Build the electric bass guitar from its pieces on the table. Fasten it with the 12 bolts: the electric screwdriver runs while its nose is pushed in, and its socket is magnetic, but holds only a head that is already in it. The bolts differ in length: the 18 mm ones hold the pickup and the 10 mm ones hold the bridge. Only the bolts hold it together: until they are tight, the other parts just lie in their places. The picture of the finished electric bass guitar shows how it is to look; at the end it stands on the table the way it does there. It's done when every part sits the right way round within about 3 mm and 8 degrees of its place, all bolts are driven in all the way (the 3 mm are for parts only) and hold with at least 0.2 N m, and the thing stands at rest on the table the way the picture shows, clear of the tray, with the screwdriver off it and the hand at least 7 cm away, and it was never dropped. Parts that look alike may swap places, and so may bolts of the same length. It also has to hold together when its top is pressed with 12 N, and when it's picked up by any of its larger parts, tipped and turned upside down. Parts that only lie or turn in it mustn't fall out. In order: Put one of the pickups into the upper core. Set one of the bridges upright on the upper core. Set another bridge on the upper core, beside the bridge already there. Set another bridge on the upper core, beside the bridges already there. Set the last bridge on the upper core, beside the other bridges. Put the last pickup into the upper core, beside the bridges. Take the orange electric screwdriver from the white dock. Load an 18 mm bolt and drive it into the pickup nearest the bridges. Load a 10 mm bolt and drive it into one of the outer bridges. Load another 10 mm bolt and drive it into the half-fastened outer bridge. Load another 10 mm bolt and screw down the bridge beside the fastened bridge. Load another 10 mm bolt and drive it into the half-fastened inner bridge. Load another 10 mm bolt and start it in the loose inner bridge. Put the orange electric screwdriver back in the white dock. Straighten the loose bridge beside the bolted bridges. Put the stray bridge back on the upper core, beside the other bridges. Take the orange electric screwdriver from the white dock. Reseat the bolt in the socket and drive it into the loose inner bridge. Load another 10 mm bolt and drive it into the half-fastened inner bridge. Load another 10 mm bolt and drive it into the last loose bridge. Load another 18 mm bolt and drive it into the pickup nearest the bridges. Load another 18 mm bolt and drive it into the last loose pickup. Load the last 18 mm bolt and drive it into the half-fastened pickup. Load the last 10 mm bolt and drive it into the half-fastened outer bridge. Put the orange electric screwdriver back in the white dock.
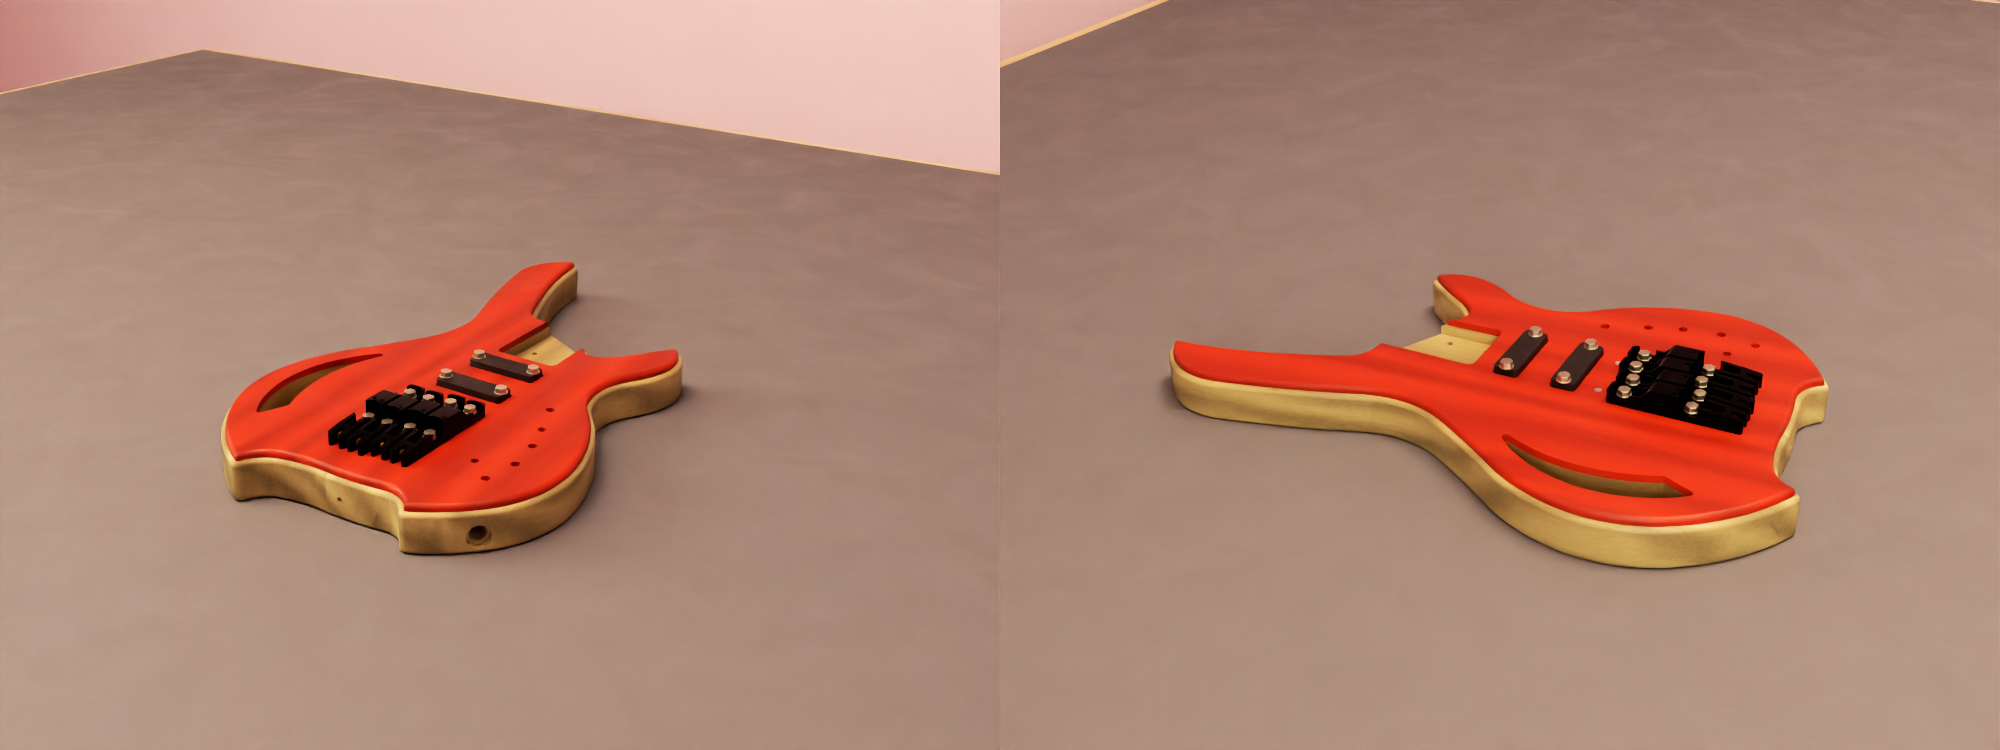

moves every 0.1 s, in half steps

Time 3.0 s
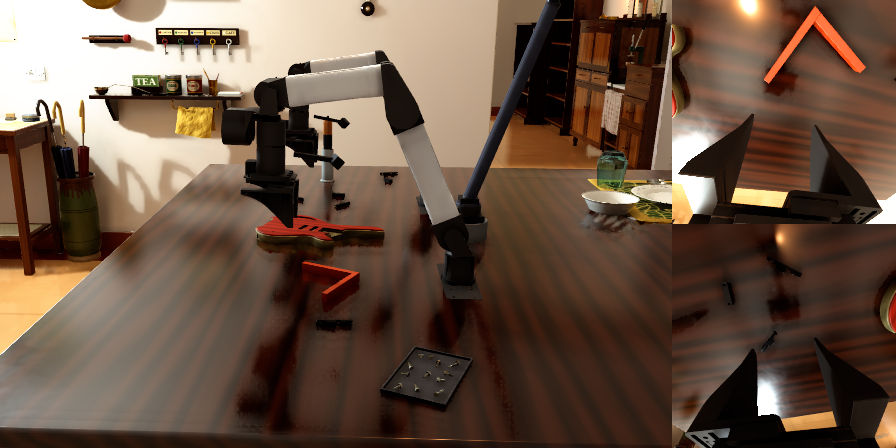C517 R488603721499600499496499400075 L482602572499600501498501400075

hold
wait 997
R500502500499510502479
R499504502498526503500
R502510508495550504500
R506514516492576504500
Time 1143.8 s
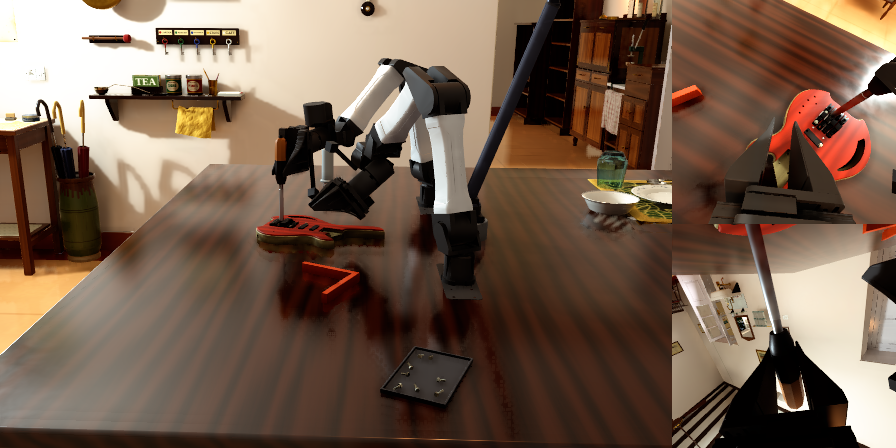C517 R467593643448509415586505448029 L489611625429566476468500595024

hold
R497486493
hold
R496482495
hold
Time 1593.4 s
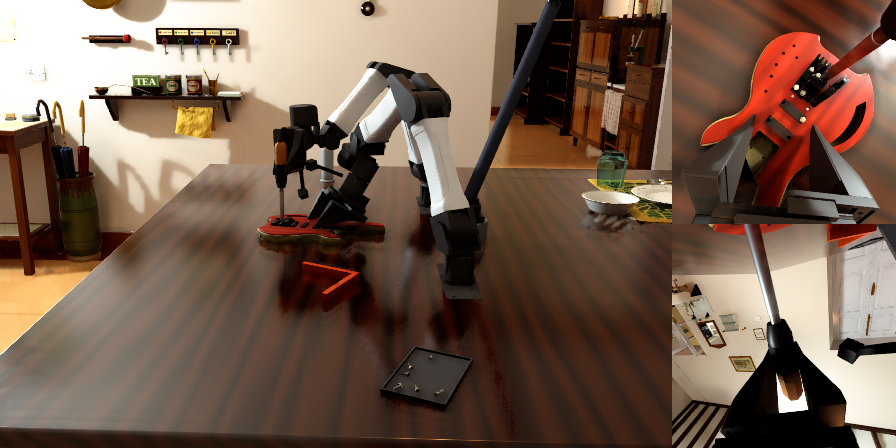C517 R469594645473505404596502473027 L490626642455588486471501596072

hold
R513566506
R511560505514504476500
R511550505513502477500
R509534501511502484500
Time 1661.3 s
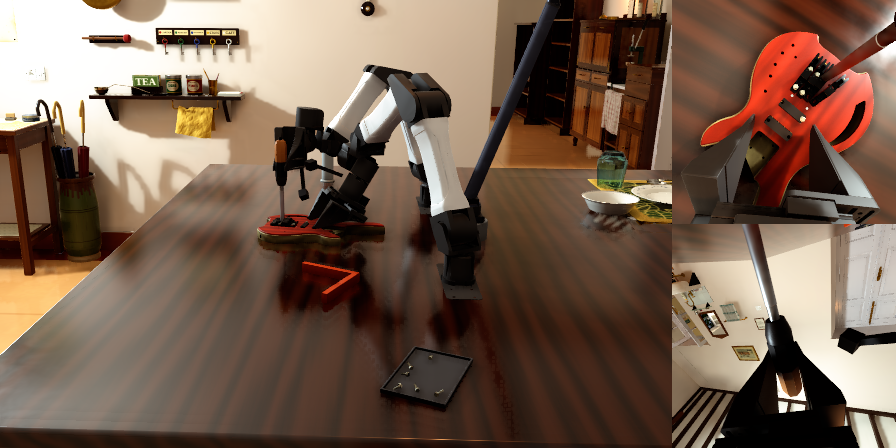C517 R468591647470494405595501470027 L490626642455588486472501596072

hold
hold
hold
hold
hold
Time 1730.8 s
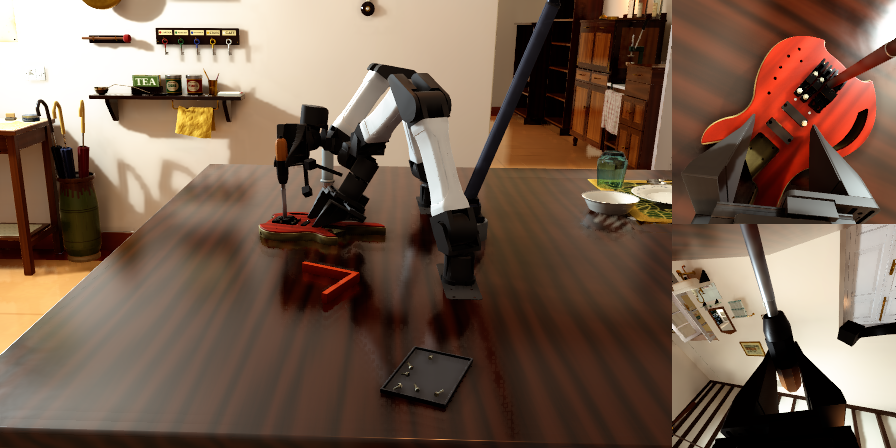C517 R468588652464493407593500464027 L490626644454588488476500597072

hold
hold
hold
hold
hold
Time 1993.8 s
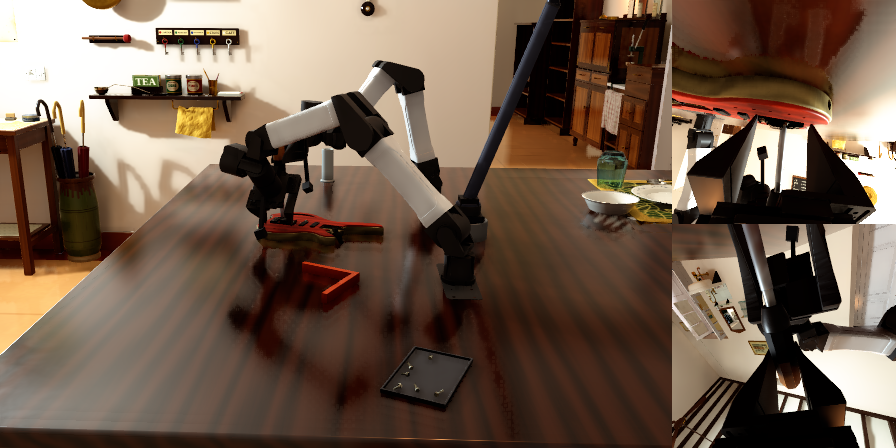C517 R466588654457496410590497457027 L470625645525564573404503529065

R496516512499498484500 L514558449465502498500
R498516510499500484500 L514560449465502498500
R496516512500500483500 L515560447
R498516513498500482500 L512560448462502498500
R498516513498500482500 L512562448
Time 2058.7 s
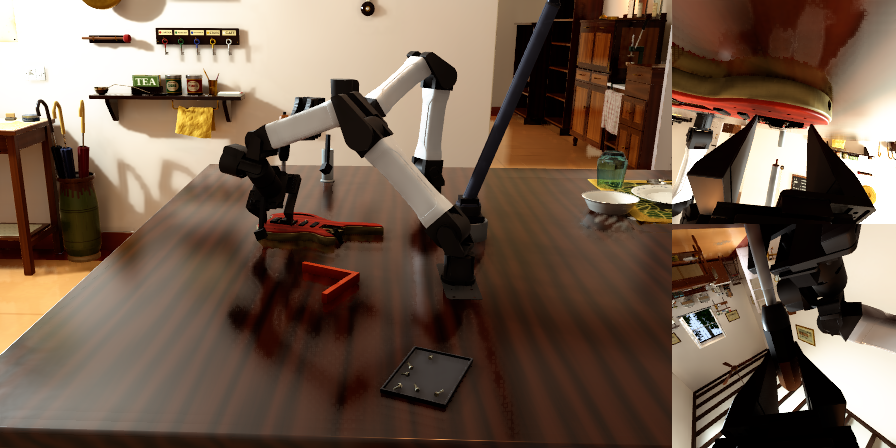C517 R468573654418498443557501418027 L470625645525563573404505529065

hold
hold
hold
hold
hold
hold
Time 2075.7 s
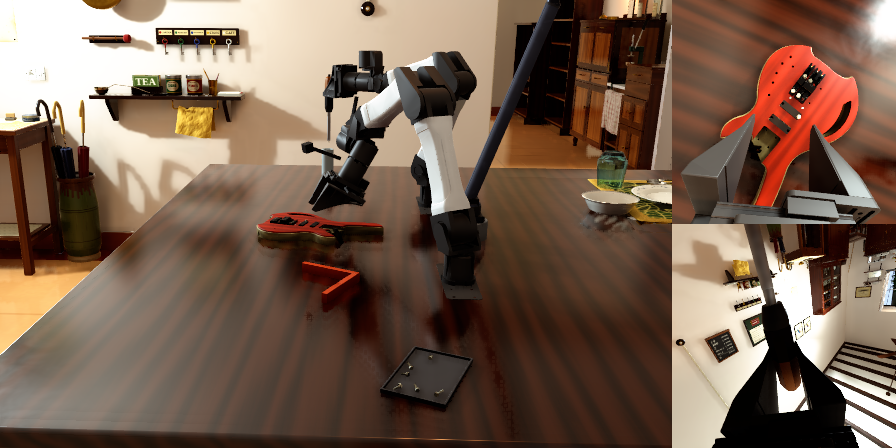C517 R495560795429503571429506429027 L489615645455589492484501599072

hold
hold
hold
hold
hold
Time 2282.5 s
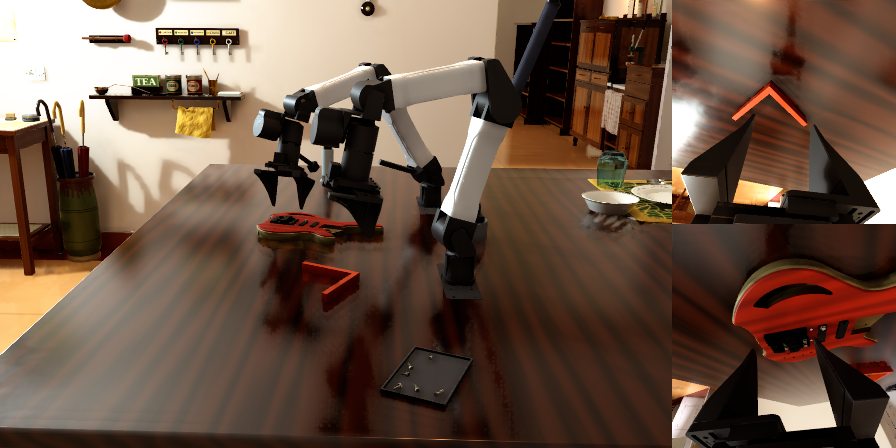C517 R472618660485593465594502466075 L518603559483599501516504401072

R467460582486548531500
R470462606484560537500
R478464626484566540500
R481464636483568542500
R486462639485570543500
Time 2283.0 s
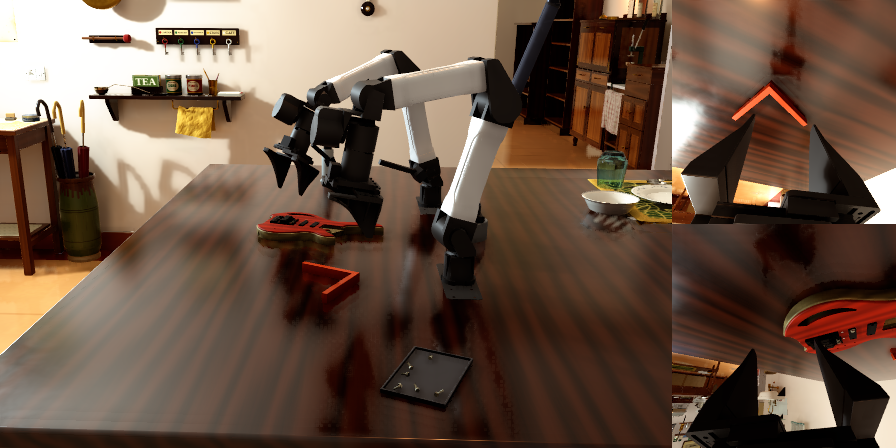C517 R473613683459586469575513435075 L518603559483599501516504401072

R492460641485568543500
R498460640488568542500
R504462642488566542500
R509462642489566544500
R513464643489564544500
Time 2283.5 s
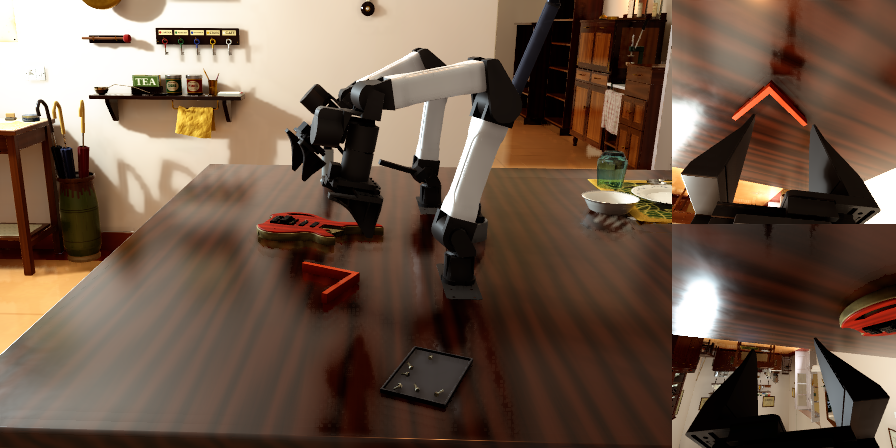C517 R477608711432572487539521410075 L518603559483599501516504401072

R515462644491564545500
R519462645491562548500
R523460645493562549500
R531460645495562550500
R533456642496560551500
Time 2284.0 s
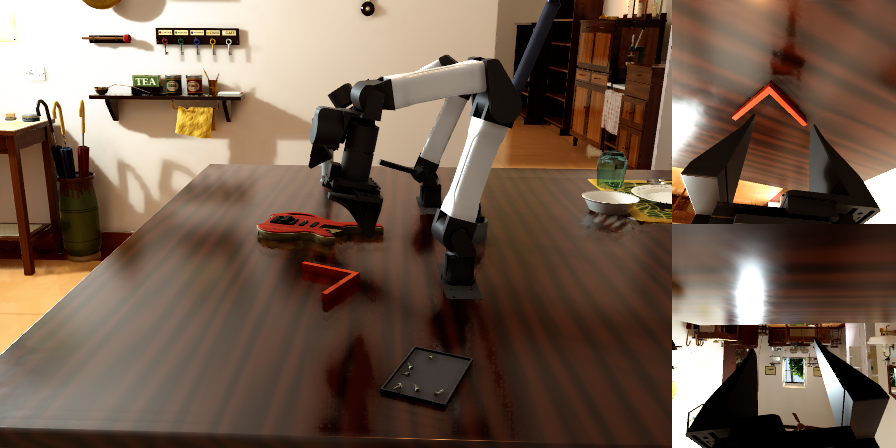C517 R485604739417554515496522402075 L518603559483599501516504401072

R537454640498560552500
R539450641500560556500
R540446642503560558500
R545444643506558558500
R550444642509558557500
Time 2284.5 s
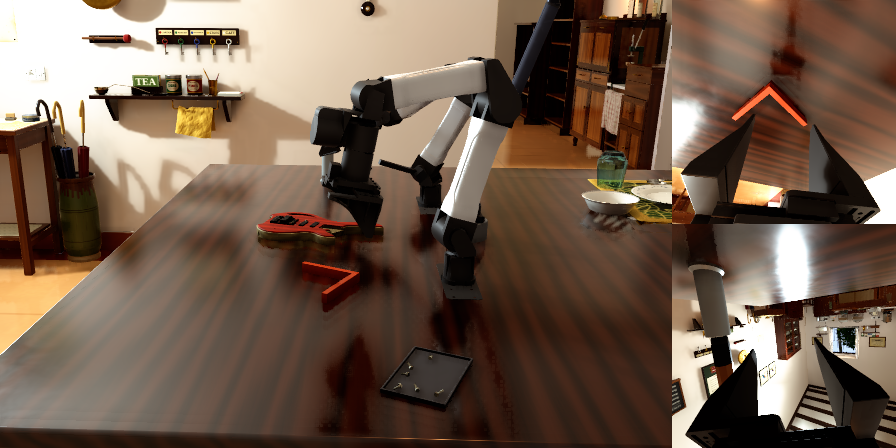C517 R496601765418532548455515412075 L518603559483599501516504401072

R551446633511554554500
R548454621512548550500
R531468599509538536500
R512480577507526525500
R497484554506514516500
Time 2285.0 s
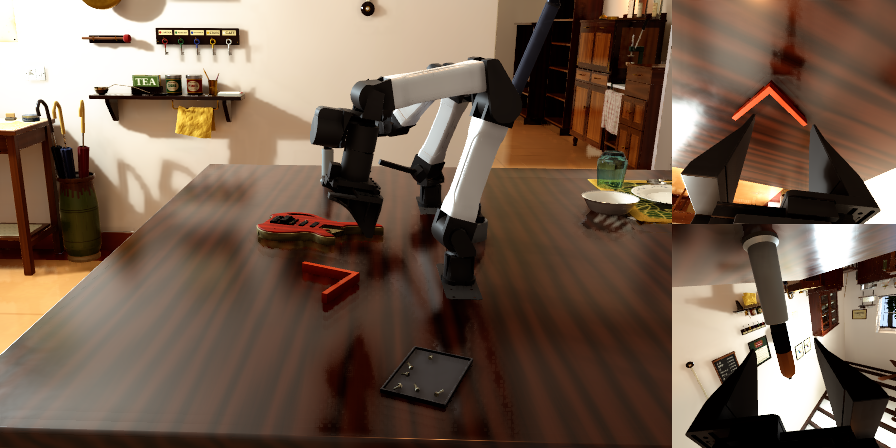C517 R504599785430517569431507428075 L518603559483599501516504401072

R489486536
R487482523
hold
R493484507
hold
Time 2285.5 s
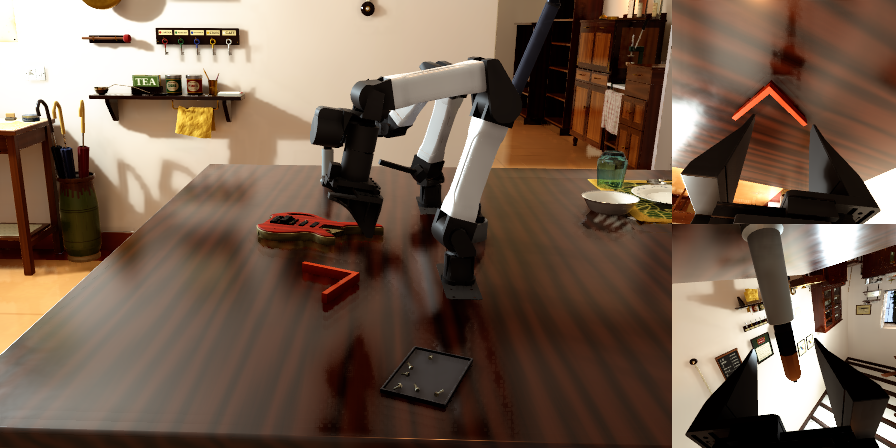C517 R503599788430514570430506429075 L518603559483599501516504401072

hold
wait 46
R495492504
R490490508501500506500
R482490512501498506500
R476490517
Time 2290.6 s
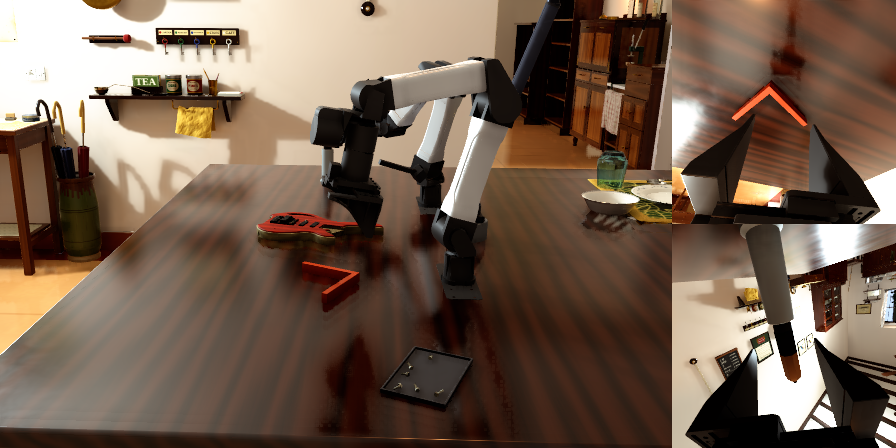C517 R502598789430514570430506429075 L518603559483599501516504401072

R470492523
R470494526501498506500
R472498527
R471496524
R471494524
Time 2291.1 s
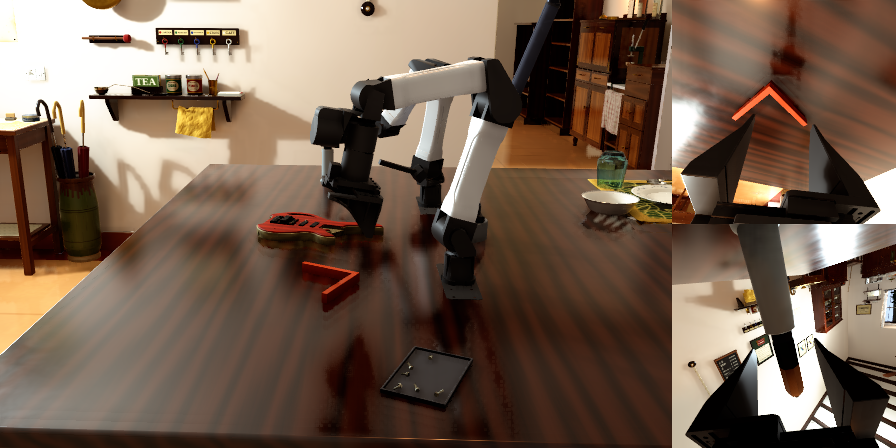C517 R498600793430514570430506429075 L518603559483599501516504401072

R472490522
R475492522
R481492516
R486494513
hold
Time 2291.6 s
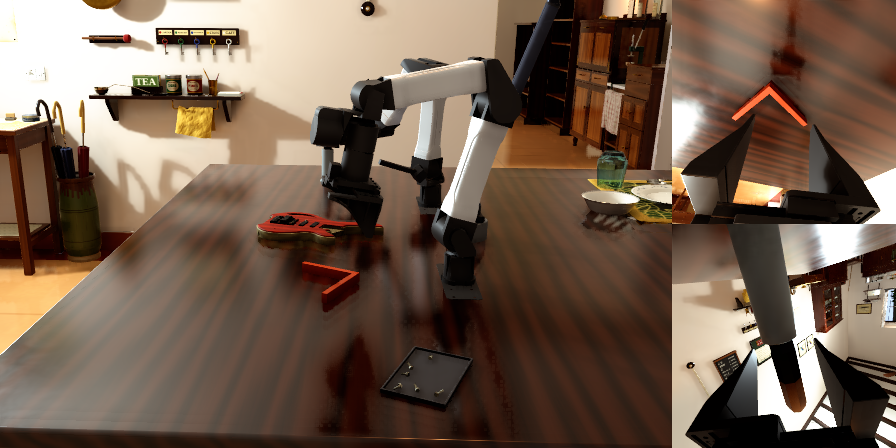C517 R494600797430514570430505429075 L518603559483599501516504401072

hold
hold
R494492501501498503460
R494492501501498503460
R494494501501498503460
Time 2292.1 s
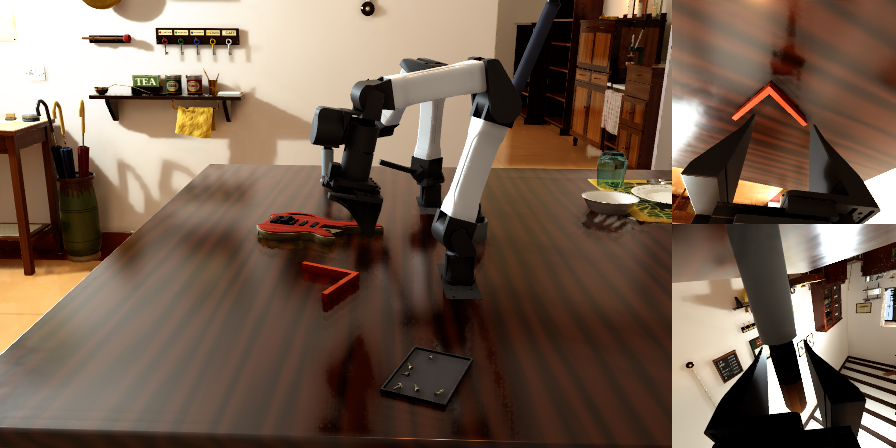C517 R493600797430513570430505429038 L518603559483599501516504401072

R497496501499500502462
hold
hold
hold
hold
hold
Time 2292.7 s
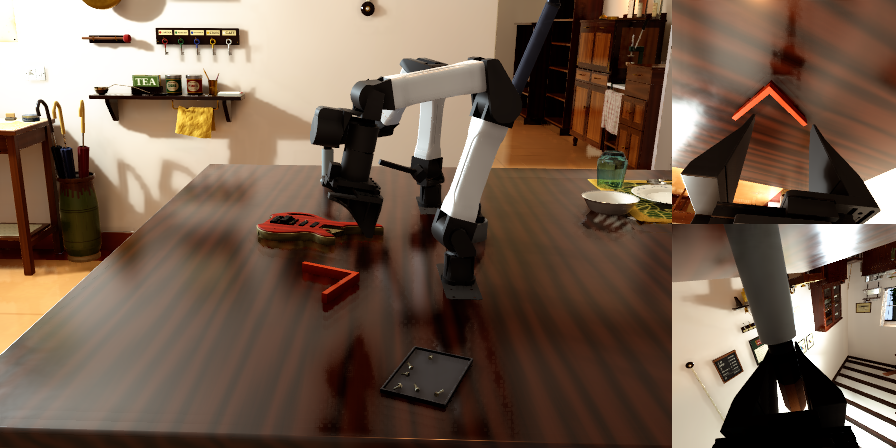C517 R493599797430513570430505429028 L518603559483599501516504401072

hold
hold
hold
hold
hold
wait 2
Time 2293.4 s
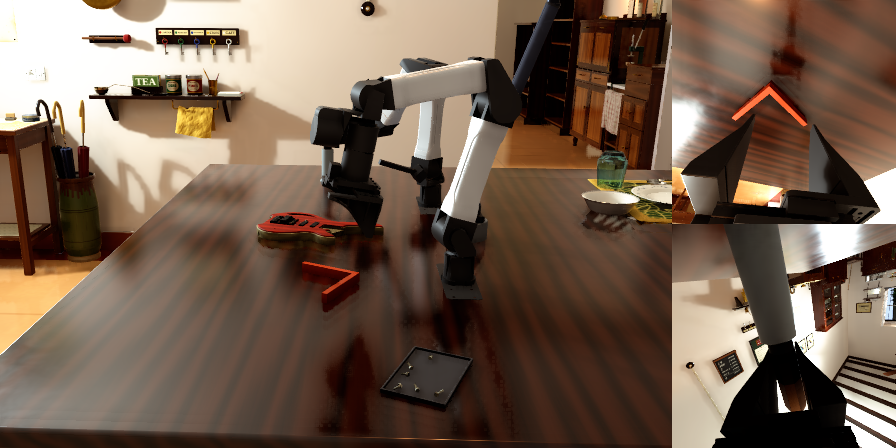C517 R493599797430513570430505429028 L518603559483599501516504401072

hold
hold
hold
hold
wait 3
R496488502
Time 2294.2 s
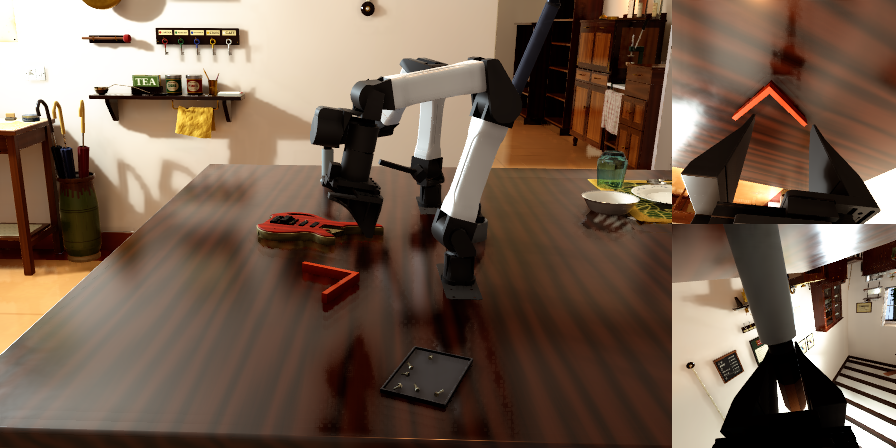C517 R493599797430513570430505429028 L518603559483599501516504401072

R495478504
R498474503
R500472500498498499500
R499464497
R499456494500498500500
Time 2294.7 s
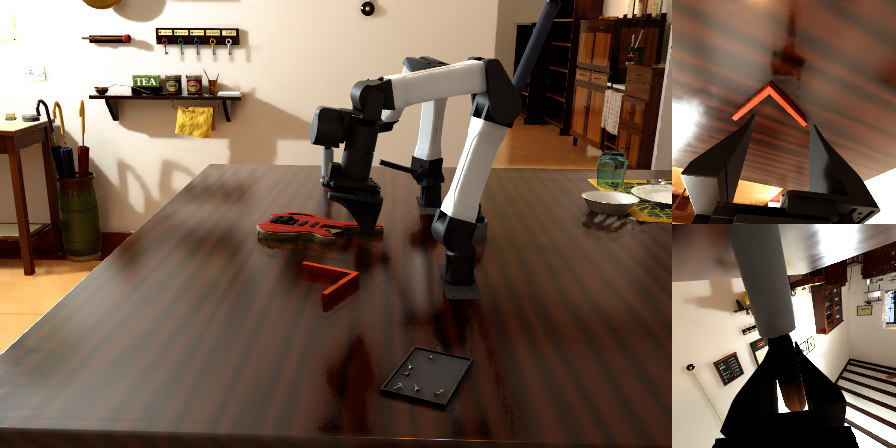C517 R493597797430515570430505429028 L518603559483599501516504401072

R499442494
R499428494502500501500
R499420497
R501414498502502501500
R503416499
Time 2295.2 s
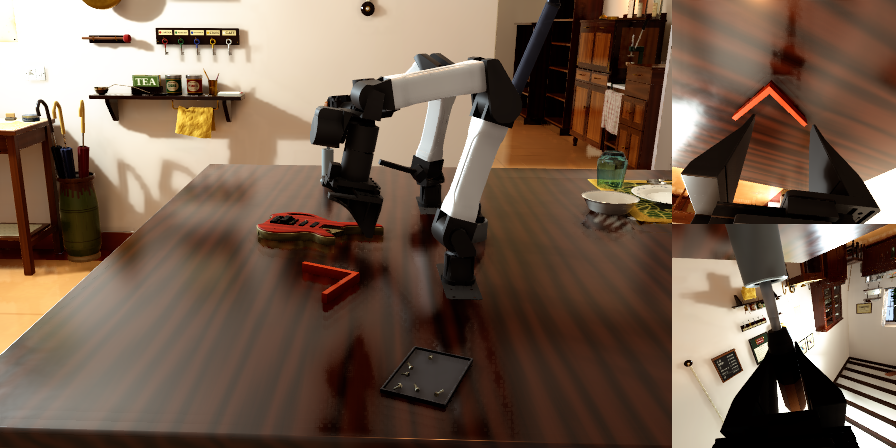C517 R493585797430514570430505428028 L518603559483599501516504401072

R506416499502502501500
R506416499
R504418498503502502500
R500422500505502503500
R499432502505502506500
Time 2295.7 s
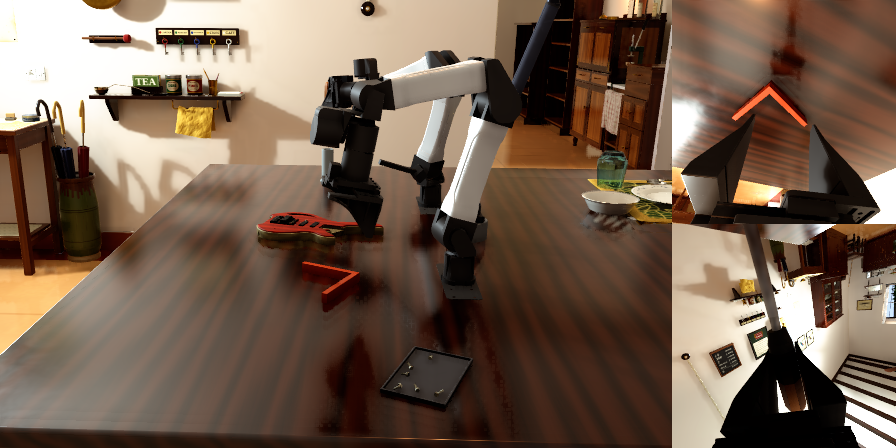C517 R493571796430513570430505429028 L518603559483599501516504401072

R499450502
R501464503
hold
hold
hold
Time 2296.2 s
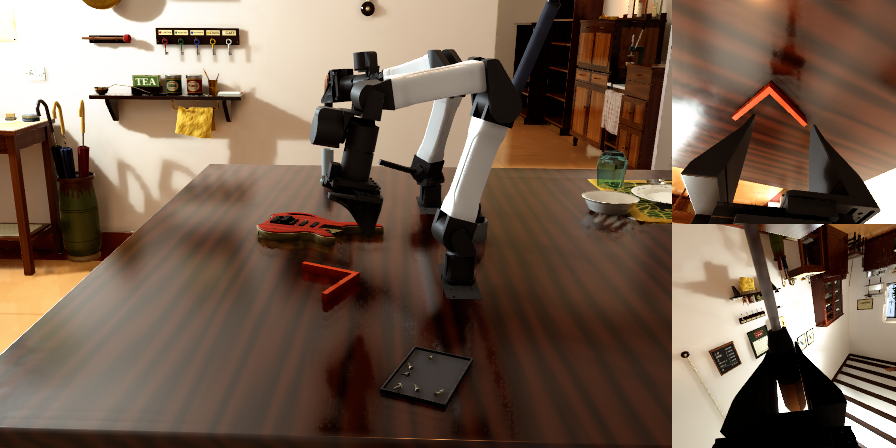C517 R493566796430513570430505429028 L518603559483599501516504401072

R499478502
hold
hold
hold
hold
hold
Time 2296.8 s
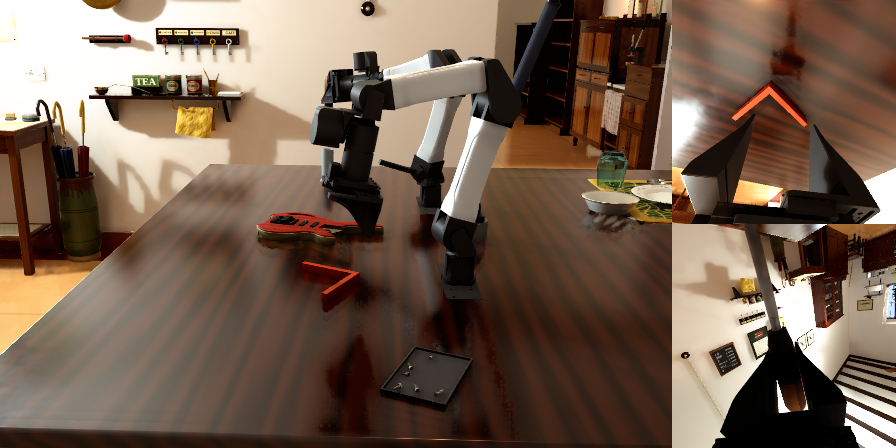C517 R493566796430514570430505429028 L518603559483599501516504401072

hold
hold
hold
hold
hold
hold
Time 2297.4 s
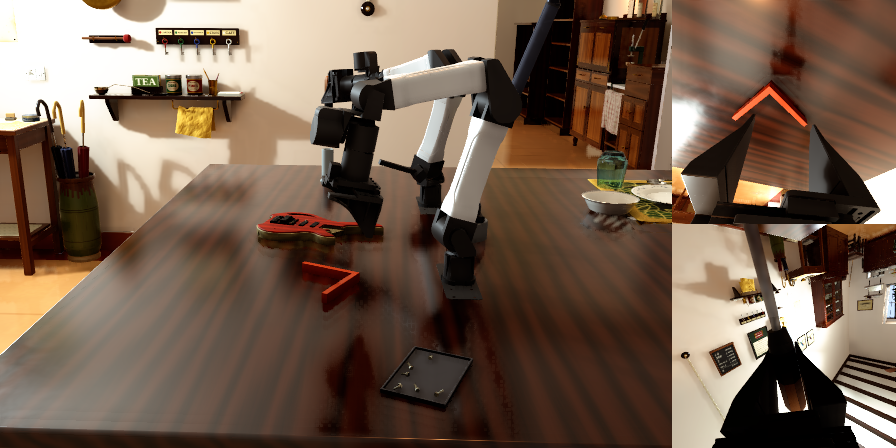C517 R493566796430514570430505429028 L518603559483599501516504401072

hold
hold
hold
hold
hold
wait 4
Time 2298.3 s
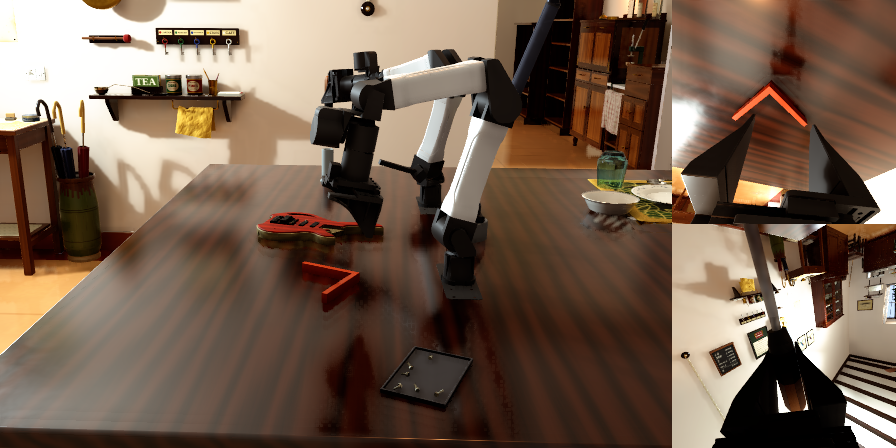C517 R493566796430513570430505429028 L518603559483599501516504401072

hold
hold
hold
hold
hold
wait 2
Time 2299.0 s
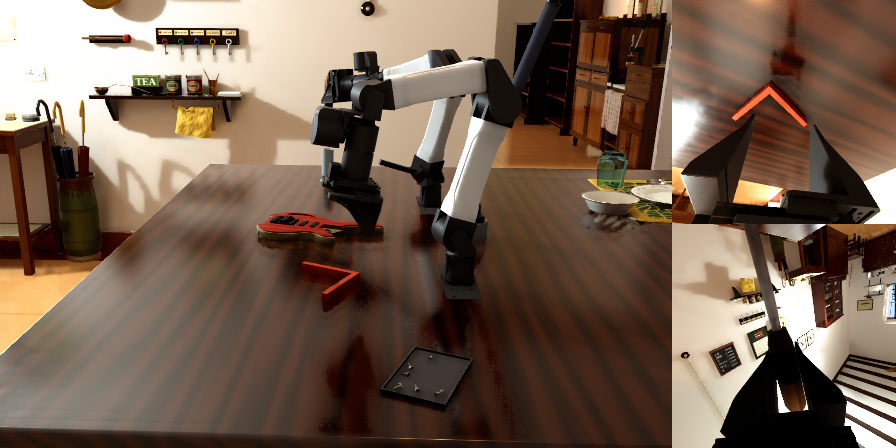C517 R493566796430513570430505429028 L518603559483599501516504401072

hold
hold
hold
hold
hold
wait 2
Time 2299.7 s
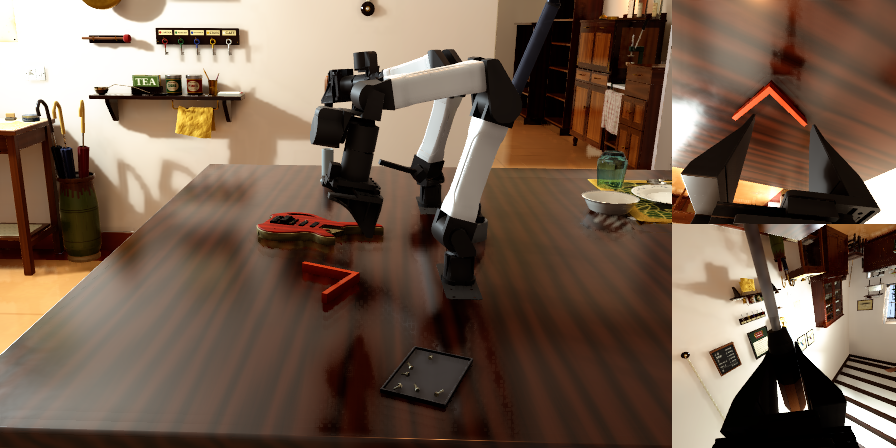C517 R493566796430513570430505429028 L518603559483599501516504401072

hold
hold
hold
hold
hold
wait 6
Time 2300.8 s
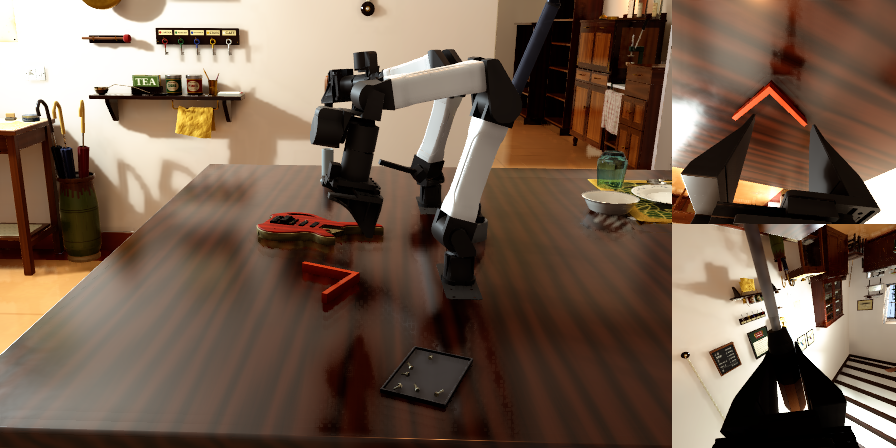C517 R493566796430513570430505429028 L518603559483599501516504401072

hold
hold
hold
hold
hold
hold
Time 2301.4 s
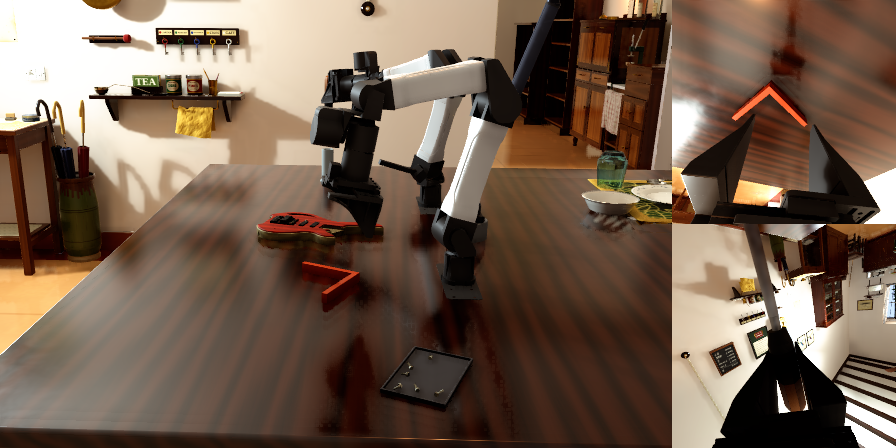C517 R493566796430513570430505429028 L518603559483599501516504401072

hold
hold
hold
hold
hold
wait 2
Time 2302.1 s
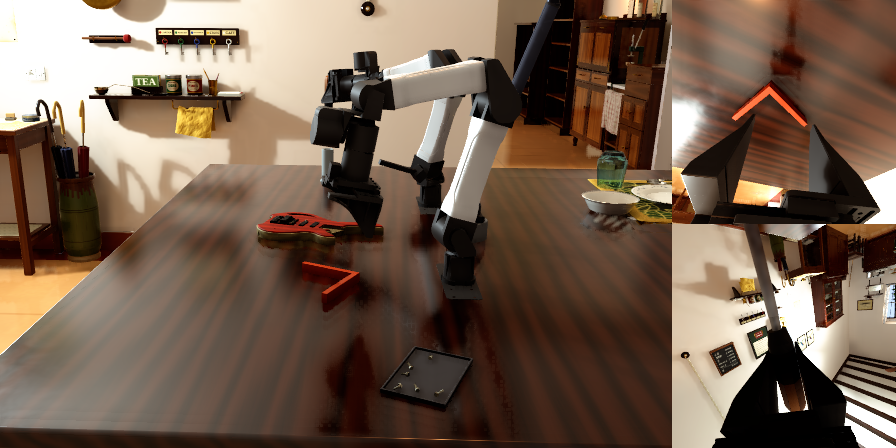C517 R493566796430513570430505429028 L518603559483599501516504401072

hold
hold
hold
hold
hold
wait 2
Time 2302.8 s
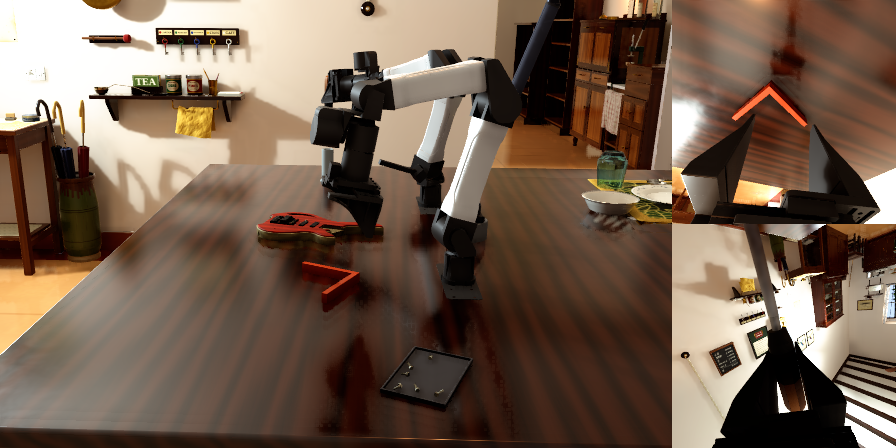C517 R493566796430513570430505429028 L518603559483599501516504401072

L502500501500500500460
R497476498505498506500 L496502502496510499460
R492474490505494506500 L491506503487524498466
R482474466504486505500 L479510512475548497500
R470476438505476503500 L467512523465572498500
